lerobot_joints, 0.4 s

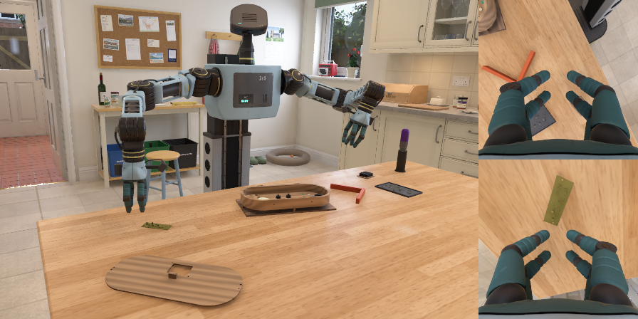R joints 63 74 -73 59 89 -78 6, 444 -600 831, 0 0 -100, 93 -37 0, 24, tips 19 -20 131, 19 20 131, -19 20 131, -19 -20 131. L joints 38 65 -30 108 94 -104 5, 403 290 933, -17 -30 -94, -86 50 0, 24, tips 18 20 131, 19 -20 131, -19 -20 131, -19 20 131. Torso joints 668. Base. Camera 1455 -861 1228, -83 50 -25, 51 86 2
{"right_j1.pos": 62.6, "right_j2.pos": 73.9, "right_j3.pos": -73.3, "right_j4.pos": 59.1, "right_j5.pos": 88.8, "right_j6.pos": -77.8, "right_j7.pos": 5.7, "right_grip.pos": 21, "right_thumb_x.pos": 18.6, "right_thumb_y.pos": -20.2, "right_thumb_z.pos": 131.1, "right_index_x.pos": 18.6, "right_index_y.pos": 19.8, "right_index_z.pos": 130.9, "right_middle_x.pos": -18.6, "right_middle_y.pos": 20.0, "right_middle_z.pos": 130.9, "right_ring_x.pos": -18.6, "right_ring_y.pos": -20.0, "right_ring_z.pos": 130.9, "left_j1.pos": 37.6, "left_j2.pos": 64.8, "left_j3.pos": -30.2, "left_j4.pos": 107.6, "left_j5.pos": 94.3, "left_j6.pos": -104.2, "left_j7.pos": 4.7, "left_grip.pos": 21, "left_thumb_x.pos": 18.3, "left_thumb_y.pos": 20.2, "left_thumb_z.pos": 131.0, "left_index_x.pos": 18.6, "left_index_y.pos": -19.7, "left_index_z.pos": 131.0, "left_middle_x.pos": -18.6, "left_middle_y.pos": -20.1, "left_middle_z.pos": 130.8, "left_ring_x.pos": -18.6, "left_ring_y.pos": 20.5, "left_ring_z.pos": 130.9, "t1.pos": 668.3, "forward.pos": 0.0, "left.pos": 0.0, "turn_left.pos": 0.0}

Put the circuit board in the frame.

{"right_j1.pos": 60.8, "right_j2.pos": 70.5, "right_j3.pos": -73.7, "right_j4.pos": 63.8, "right_j5.pos": 86.6, "right_j6.pos": -75.6, "right_j7.pos": 30.3, "right_grip.pos": 22, "right_thumb_x.pos": 18.6, "right_thumb_y.pos": -19.8, "right_thumb_z.pos": 131.5, "right_index_x.pos": 18.6, "right_index_y.pos": 20.1, "right_index_z.pos": 131.0, "right_middle_x.pos": -18.6, "right_middle_y.pos": 20.3, "right_middle_z.pos": 131.0, "right_ring_x.pos": -18.6, "right_ring_y.pos": -20.4, "right_ring_z.pos": 131.0, "left_j1.pos": 37.6, "left_j2.pos": 64.8, "left_j3.pos": -30.2, "left_j4.pos": 107.6, "left_j5.pos": 94.3, "left_j6.pos": -104.2, "left_j7.pos": 4.7, "left_grip.pos": 21, "left_thumb_x.pos": 18.3, "left_thumb_y.pos": 20.2, "left_thumb_z.pos": 131.0, "left_index_x.pos": 18.6, "left_index_y.pos": -20.4, "left_index_z.pos": 130.9, "left_middle_x.pos": -18.6, "left_middle_y.pos": -20.2, "left_middle_z.pos": 130.8, "left_ring_x.pos": -18.6, "left_ring_y.pos": 20.5, "left_ring_z.pos": 130.7, "t1.pos": 668.2, "forward.pos": 0.0, "left.pos": 0.1, "turn_left.pos": 0.0}
